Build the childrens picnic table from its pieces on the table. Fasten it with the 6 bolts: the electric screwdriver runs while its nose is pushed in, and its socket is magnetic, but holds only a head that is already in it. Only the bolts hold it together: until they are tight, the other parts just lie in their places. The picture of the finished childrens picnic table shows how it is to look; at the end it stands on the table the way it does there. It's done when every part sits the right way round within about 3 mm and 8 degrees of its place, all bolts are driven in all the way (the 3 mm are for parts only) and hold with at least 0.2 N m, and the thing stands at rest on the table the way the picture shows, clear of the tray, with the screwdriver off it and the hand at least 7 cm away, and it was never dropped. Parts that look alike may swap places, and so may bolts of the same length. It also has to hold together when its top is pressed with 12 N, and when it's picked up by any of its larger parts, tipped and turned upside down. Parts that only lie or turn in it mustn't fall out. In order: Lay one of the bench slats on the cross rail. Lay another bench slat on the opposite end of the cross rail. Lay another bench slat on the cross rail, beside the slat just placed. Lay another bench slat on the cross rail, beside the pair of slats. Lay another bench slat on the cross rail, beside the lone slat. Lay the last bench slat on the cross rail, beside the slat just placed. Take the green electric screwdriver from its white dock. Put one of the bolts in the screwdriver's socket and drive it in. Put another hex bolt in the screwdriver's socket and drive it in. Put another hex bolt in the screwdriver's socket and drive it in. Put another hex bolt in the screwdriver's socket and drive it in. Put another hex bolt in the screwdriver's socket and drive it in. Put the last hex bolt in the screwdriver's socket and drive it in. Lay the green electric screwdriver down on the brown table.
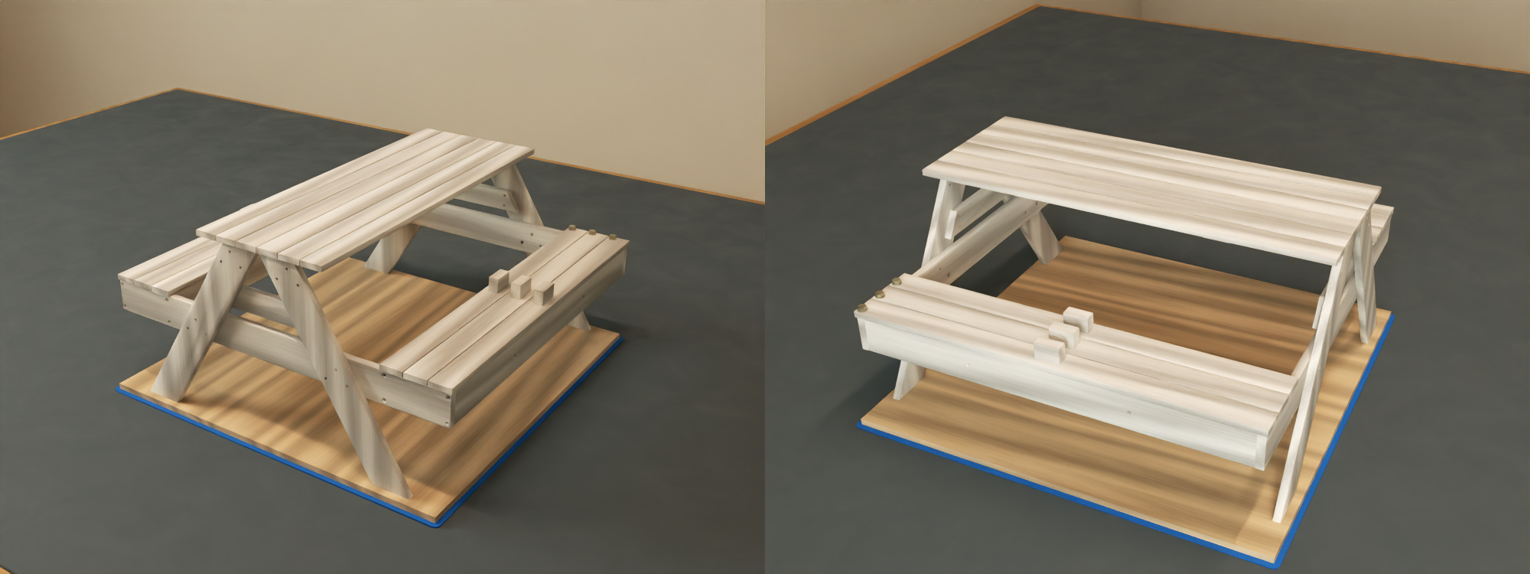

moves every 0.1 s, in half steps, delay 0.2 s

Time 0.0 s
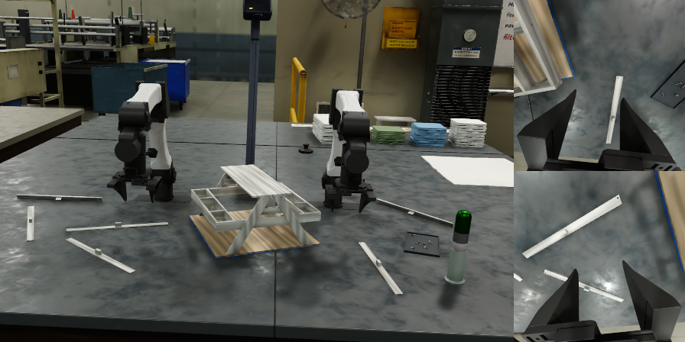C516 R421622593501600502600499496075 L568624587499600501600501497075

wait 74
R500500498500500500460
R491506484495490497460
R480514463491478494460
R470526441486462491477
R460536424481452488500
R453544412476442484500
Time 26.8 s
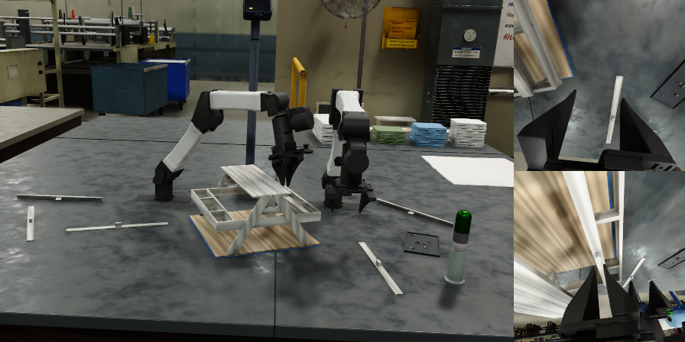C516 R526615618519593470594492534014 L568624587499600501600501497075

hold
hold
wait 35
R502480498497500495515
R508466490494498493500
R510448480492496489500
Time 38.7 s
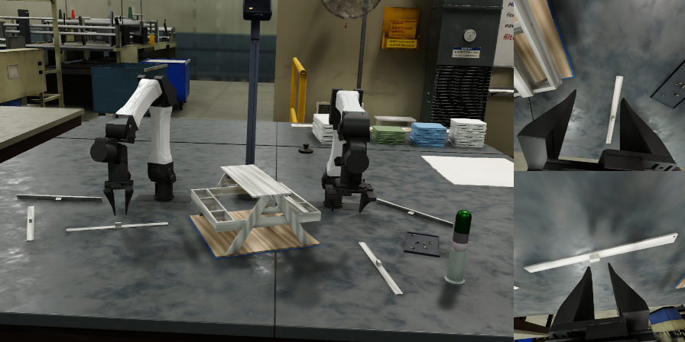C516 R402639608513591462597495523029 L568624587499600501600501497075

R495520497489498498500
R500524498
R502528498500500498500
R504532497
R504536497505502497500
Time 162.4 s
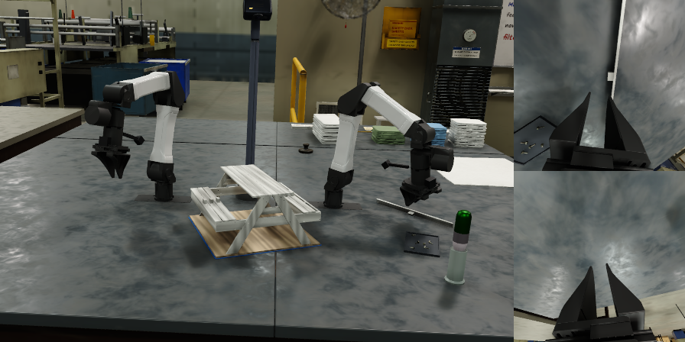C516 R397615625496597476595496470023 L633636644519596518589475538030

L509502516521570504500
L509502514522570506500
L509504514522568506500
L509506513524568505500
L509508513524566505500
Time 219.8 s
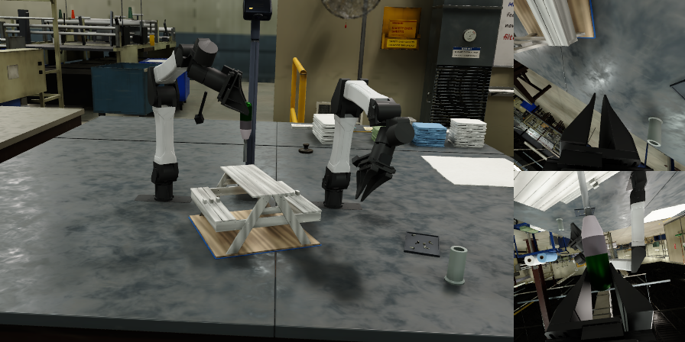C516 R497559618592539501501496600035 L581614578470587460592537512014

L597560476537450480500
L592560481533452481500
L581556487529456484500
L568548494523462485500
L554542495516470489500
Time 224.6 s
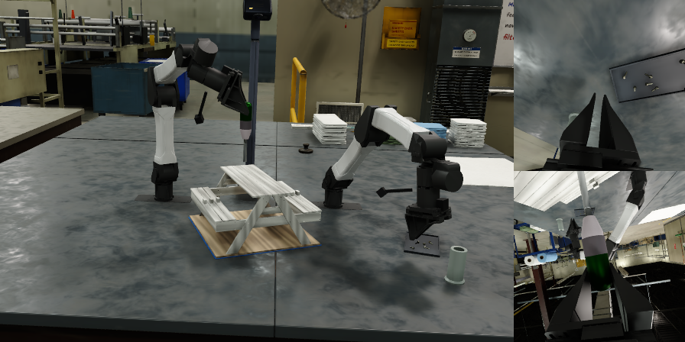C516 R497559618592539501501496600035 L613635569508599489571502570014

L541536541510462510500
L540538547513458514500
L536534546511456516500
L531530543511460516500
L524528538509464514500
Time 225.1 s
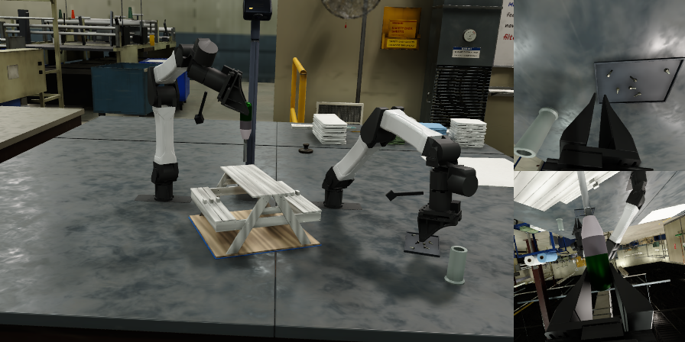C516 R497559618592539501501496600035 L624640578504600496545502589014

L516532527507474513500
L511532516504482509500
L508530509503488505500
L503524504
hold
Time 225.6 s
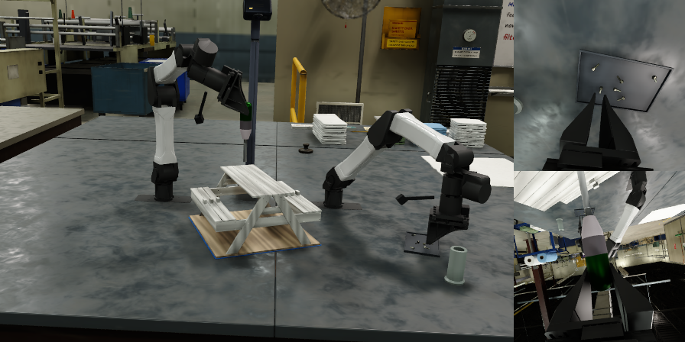C516 R497559618592539501501496600035 L629644582500600499530501595014

L498516502
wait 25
L500516500500498502500
L500522500500502502500
L500526502
L501526504502504502500
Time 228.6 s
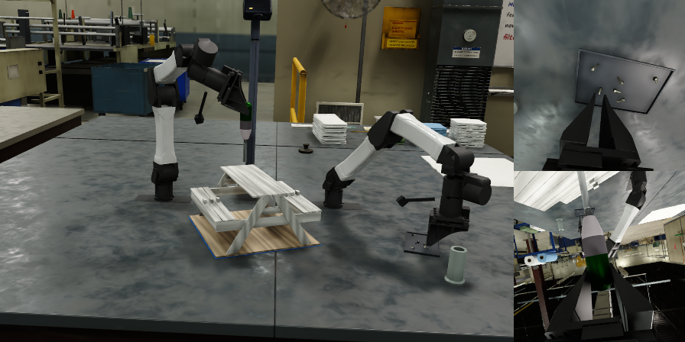C516 R497559618592539501501496600035 L629644582500600499530501595014

L498522502
hold
L501518504500500502500
hold
L498518502502500502496
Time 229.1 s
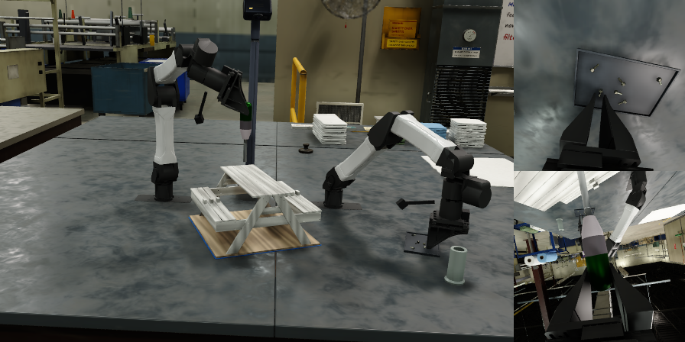C516 R497559618592539501501496600035 L629646582500600499531501595014

L500514502
hold
L500512502500500502497
hold
L500514502502500502497
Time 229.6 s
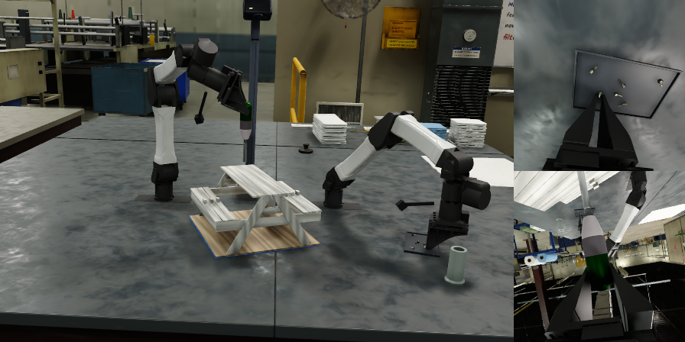C516 R497559618592539501501496600035 L629647582500600499531501595003

hold
hold
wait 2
L500512502502500500506
hold
hold
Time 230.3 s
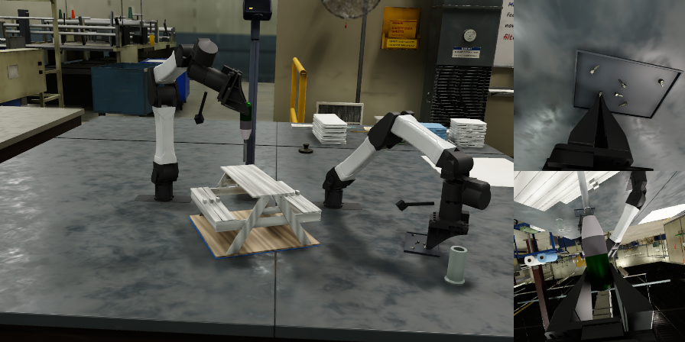C516 R497559618592539501501496600035 L629647582500600499531501595001

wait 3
R507468503 L501510504500500502500
R512464500488502490500 L495494503501500504500
R519460492486510491500 L482478502499500506500
R530456488485518487500 L467464507497498513500
R536456488484524483500 L450450506493496516500
R541456492485530479500 L431440512490494522500
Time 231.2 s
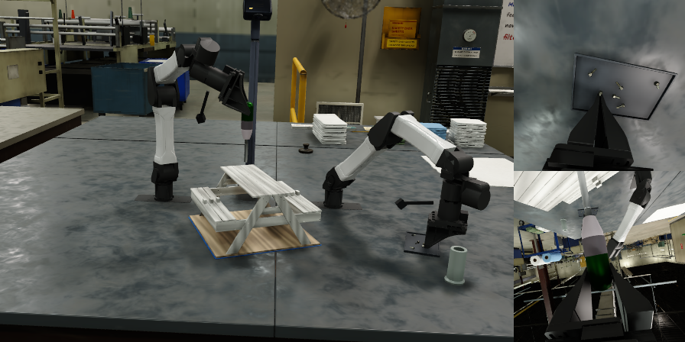C516 R499559616592540494508496600035 L625646583494600500531502595002

R544452497485532475500 L418438517491494526500
R547448501485534468500 L407442523492494528500
R546446505486532462500 L404448528493494528500
R544444505488532460500 L406450531496492529500
R546444503488532460500 L411450533495492527500
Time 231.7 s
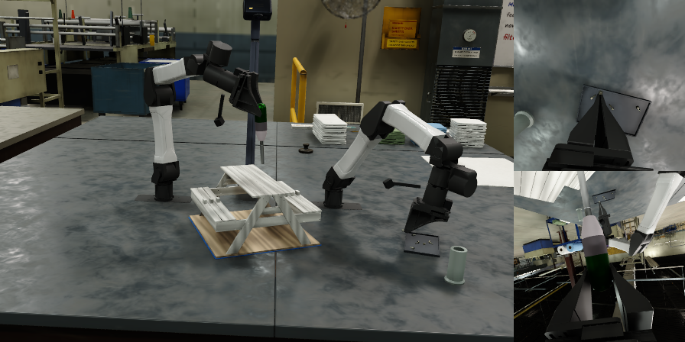C516 R509560615590531468536494593035 L607634587475597493526513596002

R551448498488532462500 L415448532495494526500
R553452491488532462500 L414446530493494526500
R551450488488534462500 L415446526493494526500
R551452481488536462500 L413448524493494526500
R547454482488534464500 L414450520493494526500
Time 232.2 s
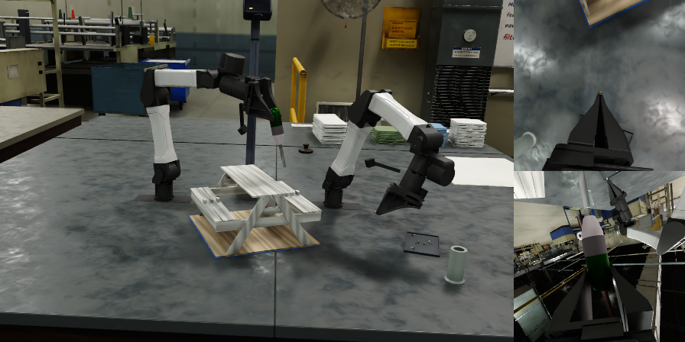C516 R520562614581518444559487580035 L588624594456589487517522596002

R541456483490534463500 L416452519493494526500
R536454488492532461500 L419456521491496526500
R533452493494530458500 L423458522491496526500
R528450498494526458500 L431462522493496524500
R527450503495522458500 L441466520494498522500
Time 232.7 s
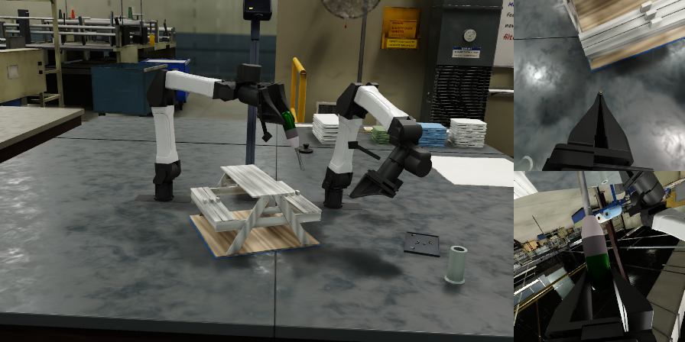C516 R529565611562506422577478560035 L568613599437575480507531595002

R527452505495518458500 L449470519496498519500
R528454507496512460500 L459474517497498515500
R525458511495506466500 L467478517498498513500
R521458514496502470500 L474482513
R514456509494500473500 L486488509
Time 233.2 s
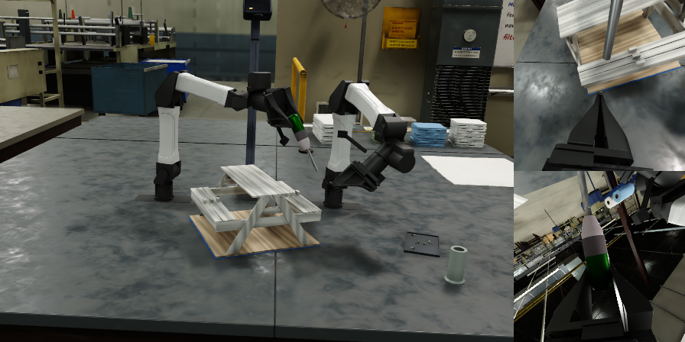C516 R534566612554499416580469551035 L558607603429567479503533594002

L493492504498500502500
hold
R502448502
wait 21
L495496503501500504500
L491492506502498508500
L487488509504498511500
L486488513506498511500
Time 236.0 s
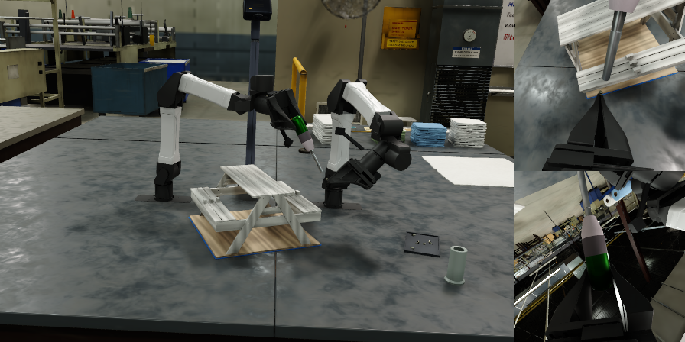C516 R536567613554498416579468552035 L557606604428566478502533594002

L488490513506498511500
L490492510
hold
hold
hold
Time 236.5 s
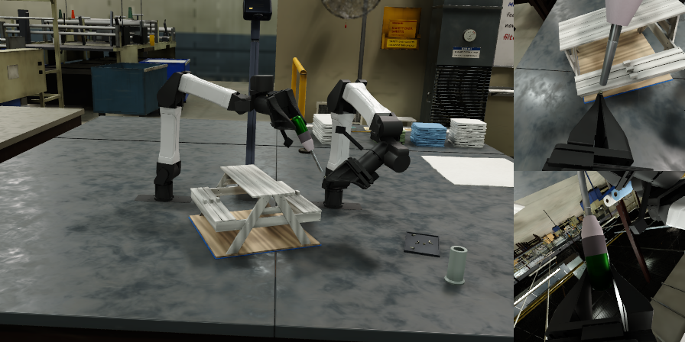C516 R536567613554498416579468552035 L556605605425562480499530595002

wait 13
R502446502
R498438502493500475500 L495490505501500506500
R495430503 L493486506502500508500
R495430505 L491484504502500510500
R495432505 L493484504502500510500
R495436503 L493486504502500508500
R496438503493498477500 L492488502502500508500
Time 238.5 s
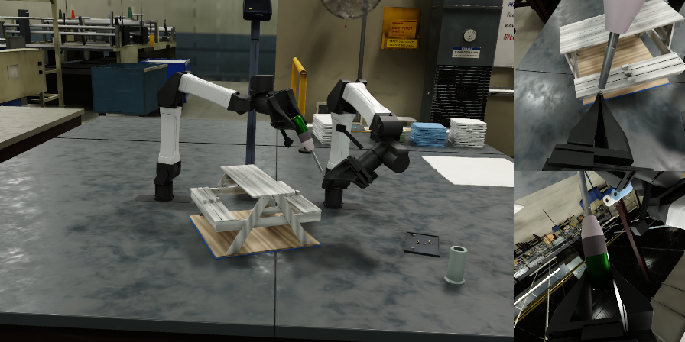C516 R536567613554498416579468552035 L555603606422559480498529596002

R497442505494498479500 L492488502
R499446506494498481500 L492486502502500508500
R498450502 L492484502502500508500
R498454502496498482500 L492484502502500508500
hold
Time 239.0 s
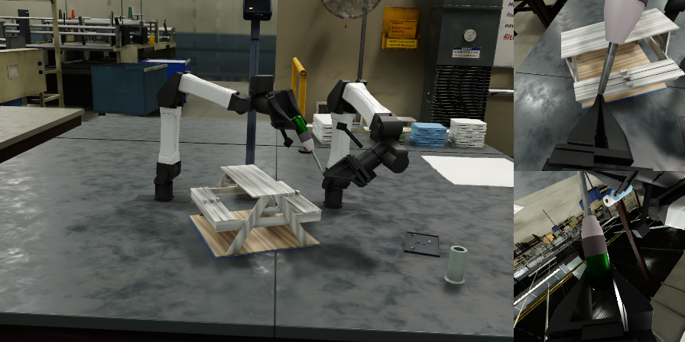C516 R536567613555498416579468552035 L554602607420557481497528596002

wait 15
R499456504
R499468504492490489500 L490478502500500510500
R499484504487482498500 L488472502500498512500
R502490508484472503500
R500490508482468504500 L488472502
R498490509480466504500
R498490509478464504500
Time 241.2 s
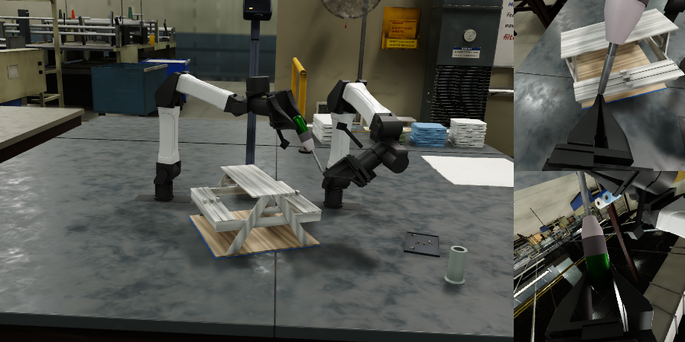C516 R536567613566494425572476565035 L554601607420557481497528596002

R498490509479466506500
R495490507479466506500
R495488507480470504500
R495488507482474504500
R495488505488484500500
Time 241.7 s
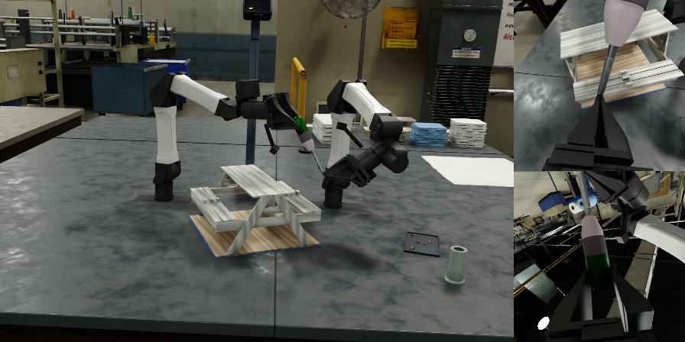C516 R536567614584489446553491584035 L553601607420557481497528596001

hold
R493488504495496497500
hold
hold
hold
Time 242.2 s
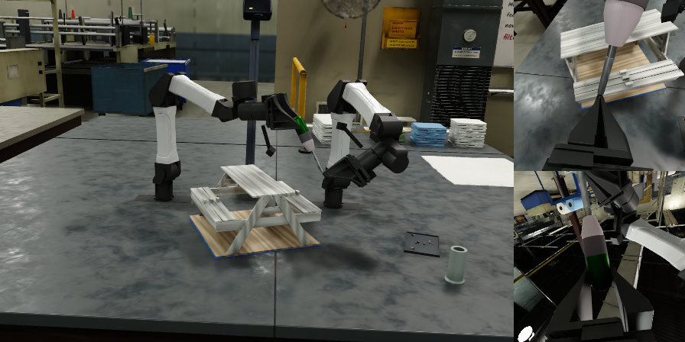C516 R536567614587489453547495588035 L553601607420557481497528596001

hold
hold
hold
hold
hold
L490472502498498513500
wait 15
R495482503 L490474500
R493454504491500487500 L496484499499500506500
R491424504487500478500 L502496498498500500514
R489418504487500476500 L502498498500500500513
R491418506
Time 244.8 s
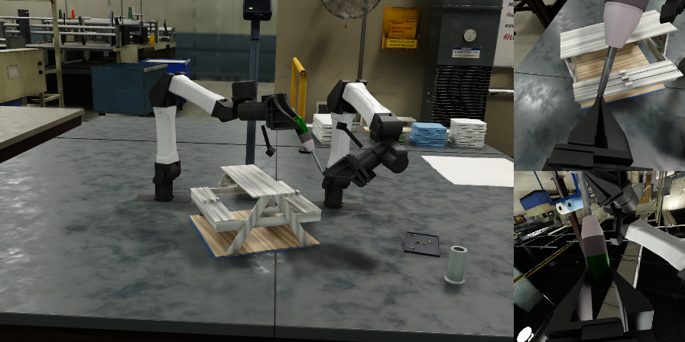C516 R536567614587488453547495588035 L554602607420557481497528596015

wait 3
L502498500498500500500
R487414509 L509500502491506498500
R484408511 L514504507480514494500
R480406514485498479500 L511506516469524488500
R478402521486496480500 L501506526458532484500
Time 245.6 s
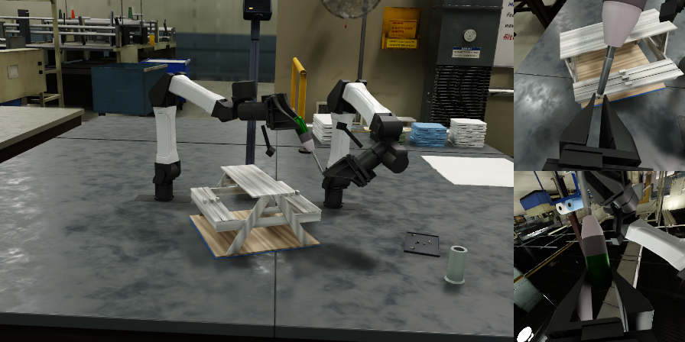C516 R537567614587489453547495588035 L554602607420557481500531595014

R477400527486496480500 L493506536449540482500
R475400530486496480500 L488506541443544479500
R478406533486494480500 L481510547440548478500
R478412533486494482500 L477514548442548477500
R476424533489494484500 L477514546442550477500
